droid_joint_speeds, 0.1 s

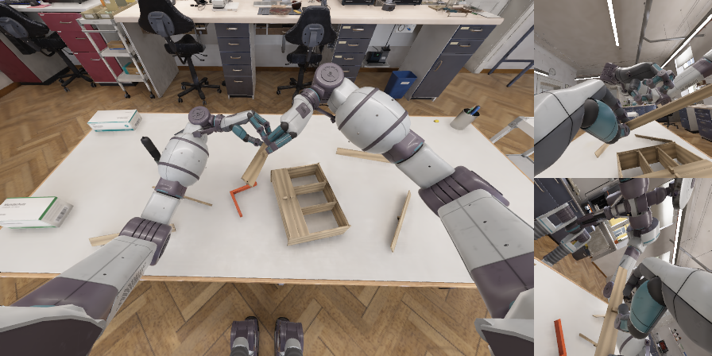R joints 73 34 -52 96 131 -90 -106, 560 4 325, -14 66 -74, -86 29 42, 9, tips 24 37 133, 26 79 136, 8 54 93. L joints 50 19 -19 82 116 -85 -47, 653 21 269, -40 -75 -53, -23 64 -73, 0, tips 21 -47 153, 31 -65 155, 6 -68 154. Torso joints 512. Base. Camera 166 2 714, 59 1 -81, 2 -100 0

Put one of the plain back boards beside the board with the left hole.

[-0.02, -0.03, -0.02, -0.01, -0.04, 0.02, -0.01, 0.93, 0.000, 0.000, 0.000, 0.000, 0.000, 0.000, 0.000, 0.000, 0.000, 0.00, -0.03, 0.02, 0.00, 0.07, -0.10, -0.12, 1.00, 0.000, 0.000, 0.000, 0.000, 0.000, 0.000, 0.000, 0.000, 0.000, 0.000, 0.000, 0.000, 0.00]
